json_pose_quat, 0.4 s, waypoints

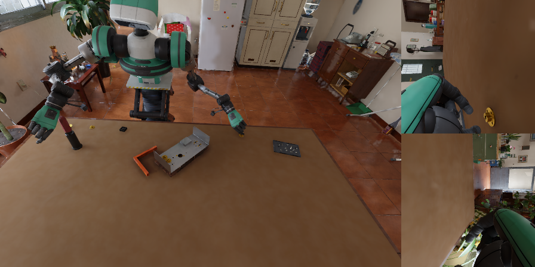R 588 -344 932, 26 -66 -71, 93 37 0, 23, tips 15 21 124, 15 74 125, 7 44 74, -10 40 66, -21 39 59. L 334 602 797, 4 70 -71, -100 1 -6, 9, tips 15 -29 124, 15 -64 126, 6 -44 74, -10 -40 66, -21 -39 60. Base. Camera 1153 297 1515, -74 5 -68, 0 100 7
{"right": {"position": [0.588, -0.344, 0.932], "rotation": [0.315, 0.520, 0.764, -0.215], "gripper": 0.023, "thumb": [0.015, 0.021, 0.124], "index": [0.015, 0.074, 0.125], "middle": [0.007, 0.044, 0.074], "ring": [-0.010, 0.040, 0.066], "little": [-0.021, 0.039, 0.059]}, "left": {"position": [0.334, 0.602, 0.797], "rotation": [0.287, -0.660, 0.649, 0.248], "gripper": 0.009, "thumb": [0.015, -0.029, 0.124], "index": [0.015, -0.064, 0.126], "middle": [0.006, -0.044, 0.074], "ring": [-0.010, -0.040, 0.066], "little": [-0.021, -0.039, 0.060]}, "base": [0.000, 0.000, 0.000]}

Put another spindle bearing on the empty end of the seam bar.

{"right": {"position": [0.588, -0.344, 0.931], "gripper": 0.022, "index": [0.015, 0.073, 0.126], "little": [-0.021, 0.039, 0.060]}, "left": {"position": [0.334, 0.600, 0.773], "rotation": [0.288, -0.658, 0.648, 0.252], "gripper": 0.010, "middle": [0.006, -0.043, 0.074]}}
